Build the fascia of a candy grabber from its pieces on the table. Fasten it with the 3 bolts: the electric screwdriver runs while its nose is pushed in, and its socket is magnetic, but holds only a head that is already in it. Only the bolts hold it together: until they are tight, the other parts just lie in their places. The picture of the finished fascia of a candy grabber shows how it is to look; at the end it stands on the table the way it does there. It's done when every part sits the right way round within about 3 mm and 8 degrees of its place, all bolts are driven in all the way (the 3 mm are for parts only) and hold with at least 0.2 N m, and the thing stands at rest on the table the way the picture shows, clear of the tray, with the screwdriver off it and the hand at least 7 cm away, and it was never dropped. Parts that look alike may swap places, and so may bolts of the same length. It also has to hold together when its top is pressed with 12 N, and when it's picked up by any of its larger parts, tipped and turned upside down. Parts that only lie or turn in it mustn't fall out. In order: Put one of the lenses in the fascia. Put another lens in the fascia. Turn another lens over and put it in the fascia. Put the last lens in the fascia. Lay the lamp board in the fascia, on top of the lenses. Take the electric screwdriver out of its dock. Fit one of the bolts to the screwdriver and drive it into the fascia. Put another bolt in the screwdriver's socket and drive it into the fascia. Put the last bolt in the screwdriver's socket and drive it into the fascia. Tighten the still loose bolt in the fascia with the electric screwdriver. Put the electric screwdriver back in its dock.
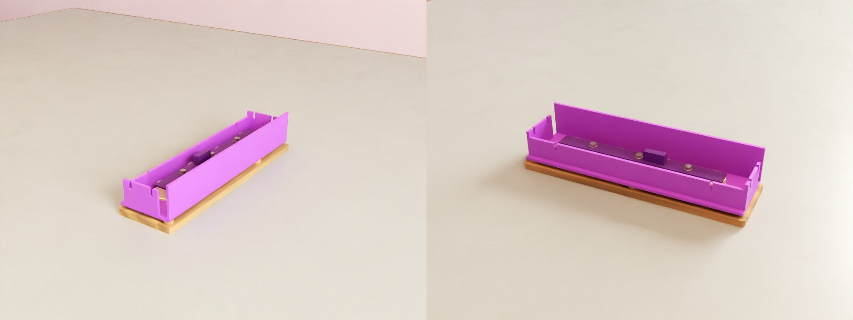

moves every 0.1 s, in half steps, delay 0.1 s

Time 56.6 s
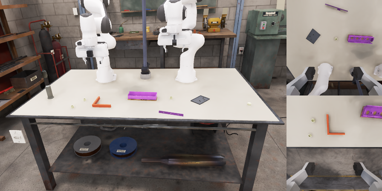C526 R415598568500600500599500488080e406509682 L543586570500600500401500512080e584509680

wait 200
L500502500500500500460
L500510502
L499522504
L496540509500502500500
L495556514
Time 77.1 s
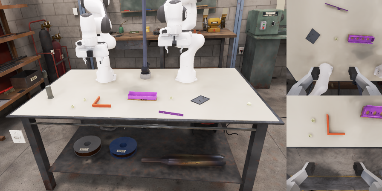C526 R415598568500600500599500488080e406509682 L543589570500600500401500512046e583509679

L494576516500504500500
L496588517
L496596517500504500500
L498596515498504500500
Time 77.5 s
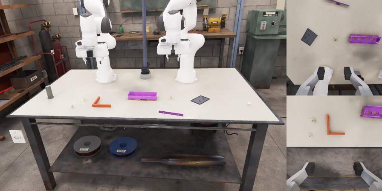C526 R415598568500600500599500488080e406509682 L541608574500600501401500515040e582508675

L496594517498504500500
L492592518498504500500
L492592518500504500500
L494592518500504500500
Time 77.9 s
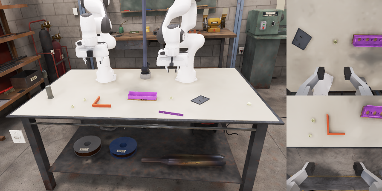C526 R415598568500600500599500488080e406509682 L540626577500600501402500518040e578508664

L496590517498504500500
L496584516
L497570511498502500500
L498556507
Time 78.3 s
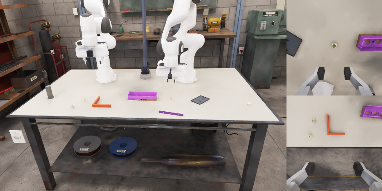C526 R415598568500600500599500488080e406509682 L539644581501600501402501520040e573510650

L499538502
L498522500
L498510499
hold
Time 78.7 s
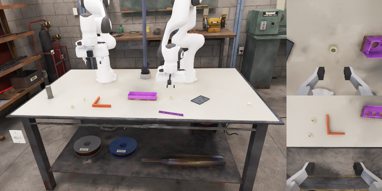C526 R415598568500600500599500488080e406509682 L539652582501600500402500521040e572512645

hold
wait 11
L502502500
L502510501
L502522501
